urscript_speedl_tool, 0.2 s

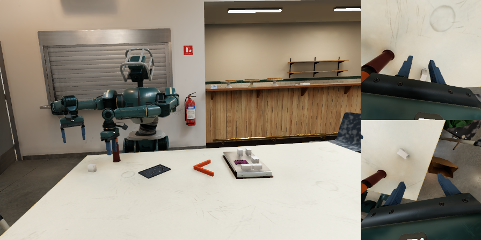R -593 285 1112, 0 100 0, -83 0 -55, 84. L -389 359 1099, 0 100 0, -23 0 -97, 42. Base. Camera 467, -1 18 98, 100 4 0

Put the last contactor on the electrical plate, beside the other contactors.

speedl(in_tool([0.000, 0.000, 0.000, 0.00, 0.00, 0.00]), a=5) # right
rq_move(61) # right
speedl(in_tool([0.000, 0.000, 0.000, 0.00, 0.00, 0.00]), a=5) # left
rq_move(158) # left
set_base([0.000, -0.021, 0.00])
